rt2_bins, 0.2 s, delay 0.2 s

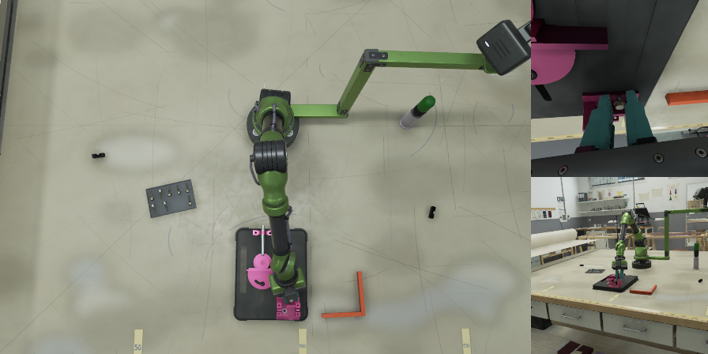R 539 50 54, 48 14 -87, -24 97 2, 19. Camera 417 -34 1364, -18 1 -98, 0 100 1

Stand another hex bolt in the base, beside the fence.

0 122 122 135 126 135 128 205
